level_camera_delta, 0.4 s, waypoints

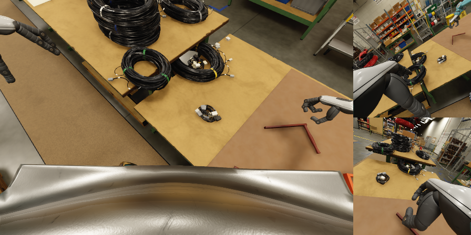R 541 562 301, -37 92 -13, -34 0 94, 13, tips 17 27 106, 18 66 108, 6 43 74. L -353 273 292, 12 99 -8, -60 0 -80, 96, tips 15 12 123, 21 -106 124, 4 -106 125. Base. Camera 1541, 0 89 46, 100 0 0

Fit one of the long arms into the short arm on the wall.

R469492473499449500501t500500500i499500500m500500500 L500500500500500500500
